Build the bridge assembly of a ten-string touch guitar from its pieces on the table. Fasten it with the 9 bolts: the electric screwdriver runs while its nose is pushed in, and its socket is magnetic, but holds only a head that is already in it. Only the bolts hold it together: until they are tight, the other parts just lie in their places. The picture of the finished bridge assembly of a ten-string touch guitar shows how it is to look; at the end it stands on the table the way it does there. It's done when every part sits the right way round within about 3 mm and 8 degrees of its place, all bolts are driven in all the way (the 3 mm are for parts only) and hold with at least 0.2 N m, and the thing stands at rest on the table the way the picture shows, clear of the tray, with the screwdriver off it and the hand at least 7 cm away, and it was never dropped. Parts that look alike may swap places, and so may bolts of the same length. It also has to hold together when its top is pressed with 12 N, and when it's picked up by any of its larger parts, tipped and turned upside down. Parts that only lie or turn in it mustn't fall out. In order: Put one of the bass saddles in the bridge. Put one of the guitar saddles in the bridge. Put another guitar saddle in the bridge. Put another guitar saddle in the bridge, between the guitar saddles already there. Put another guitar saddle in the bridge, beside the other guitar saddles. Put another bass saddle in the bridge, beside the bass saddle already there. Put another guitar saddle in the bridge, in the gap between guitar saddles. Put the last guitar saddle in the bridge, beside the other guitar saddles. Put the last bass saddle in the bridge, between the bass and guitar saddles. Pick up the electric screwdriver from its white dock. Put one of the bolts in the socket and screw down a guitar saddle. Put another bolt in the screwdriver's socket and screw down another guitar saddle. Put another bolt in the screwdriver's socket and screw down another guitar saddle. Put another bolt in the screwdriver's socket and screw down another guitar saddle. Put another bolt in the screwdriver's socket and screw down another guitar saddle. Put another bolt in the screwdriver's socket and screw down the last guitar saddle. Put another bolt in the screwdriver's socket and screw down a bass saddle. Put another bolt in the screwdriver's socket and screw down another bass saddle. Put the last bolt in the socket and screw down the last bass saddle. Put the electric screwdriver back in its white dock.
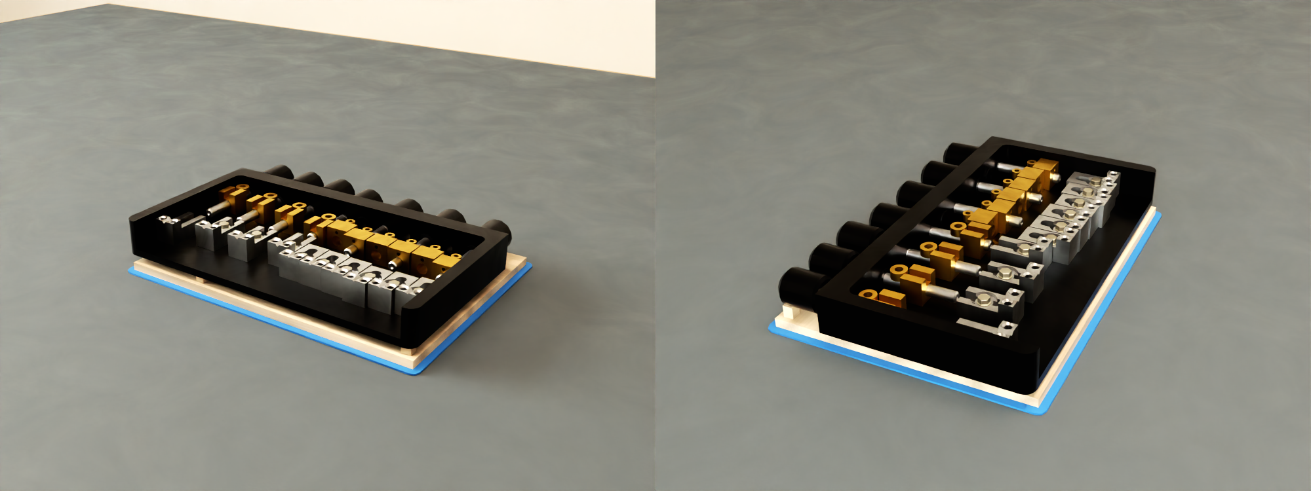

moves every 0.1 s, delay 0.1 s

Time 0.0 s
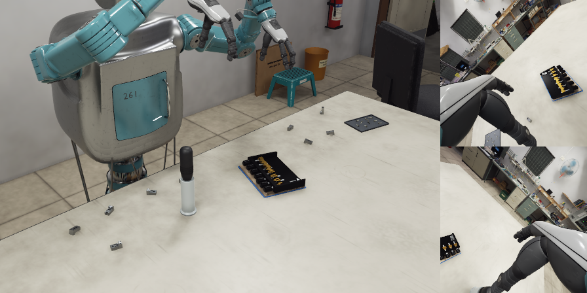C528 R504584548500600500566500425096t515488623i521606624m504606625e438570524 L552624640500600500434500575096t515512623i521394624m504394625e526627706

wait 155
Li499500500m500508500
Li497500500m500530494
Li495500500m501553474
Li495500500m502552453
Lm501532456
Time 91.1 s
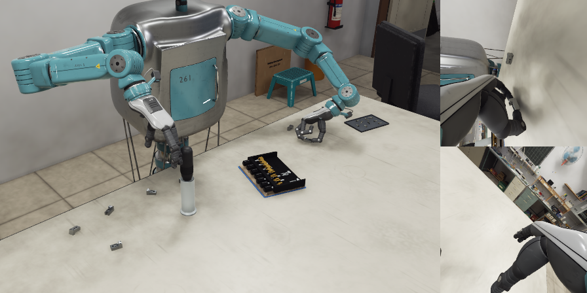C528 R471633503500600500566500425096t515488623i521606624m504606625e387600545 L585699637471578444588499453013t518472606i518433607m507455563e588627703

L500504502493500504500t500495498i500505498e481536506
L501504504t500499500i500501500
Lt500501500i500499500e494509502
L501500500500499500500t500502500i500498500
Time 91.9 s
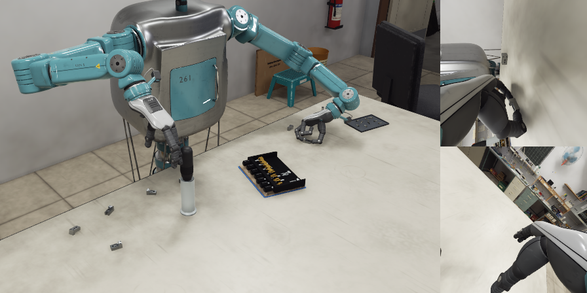C528 R471633503500600500566500425096t515488623i521606624m504606625e387599545 L584700637467570437588500453017t517475606i517431608m507455563e581641705

Lt499507501m500502507
Lt500504499m500501507
Lm500500506
L500499500501500499500
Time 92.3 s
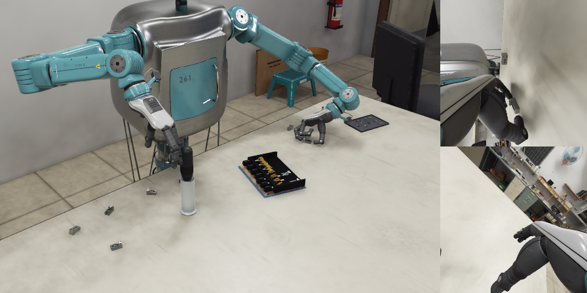C528 R471633503500600500566500425096t515488623i521606624m504606625e387600545 L584700637467570437588500453027t516483607i516426608m507457569e581640705

L499496499504500498500t500499500m500500503
L495488497511500494500t501498500
L488482494518500490500t500497500i500503500
L477487490524500488500t501492500i501509500
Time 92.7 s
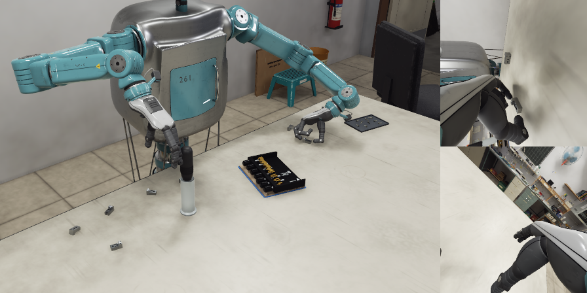C528 R471633503500600500566500425096t515488623i521606624m504606625e387600545 L584698637470576443588499453026t516482607i516426608m507457574e582639706

L468495485527500487500t501488500i502511500
L464499483528500486500i501505500
L465499484527500486500i500504500
L472500487522500488500t500502500i500501500
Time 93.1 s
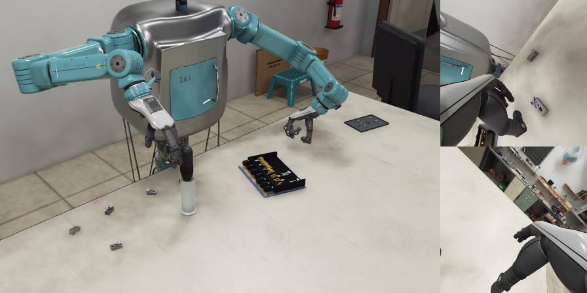C528 R471633503500600500566500425096t515488623i521606624m504606625e387599545 L572696632487596475588499453011t518472607i518435608m507457574e584639697

L481501491516499492500t499505499i500504499m500500499
L490501496509499496500t499501498i501507497m500500497
L496500499t500496498i501508497
Lm500500497
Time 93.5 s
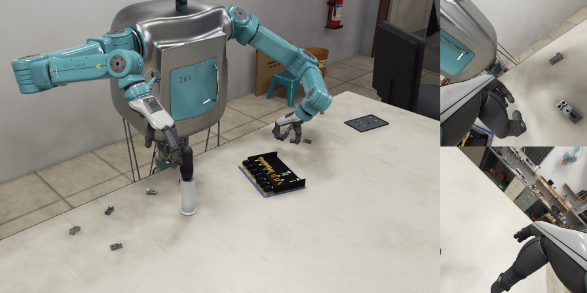C528 R471633503500600500566500425096t515488623i521606624m504606625e387600545 L564696629501600500588499453011t517473606i518439607m507457573e583641684

Lt501495499m500500497
Lt500499501i499494503m500500502
Lm500500502
Lm500500504
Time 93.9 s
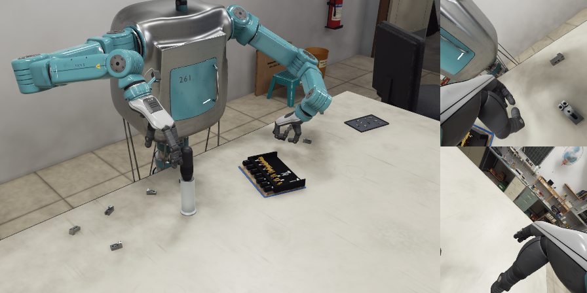C528 R471633503500600500567500425096t515488623i521606624m504606625e387600545 L564696629501600500588499453002t518467605i519443605m507457570e583641684

Lt500501501
hold
hold
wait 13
L495500507
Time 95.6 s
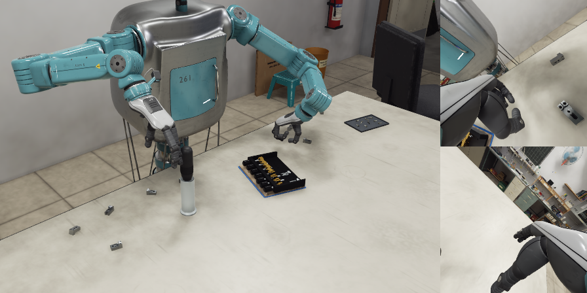C528 R471633503500600500566500425096t515488623i521606624m504606625e387600545 L564696629500600500588500453006t517469606i518437608m507457574e583641684

L483500521
L479500525e502497525
L487499516
hold
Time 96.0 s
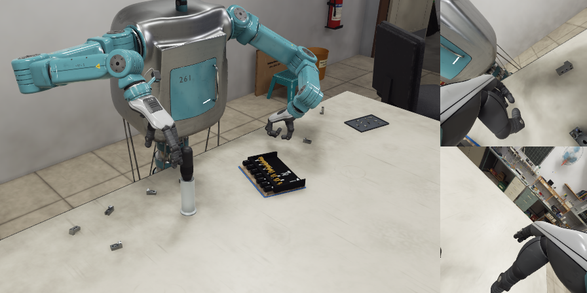C528 R471633503500600500567500425096t515488623i521606624m504606625e387600545 L558696637501600500588499453006t517469606i518437608m507457574e583641691

hold
hold
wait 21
L502501500
L512502501501500496500
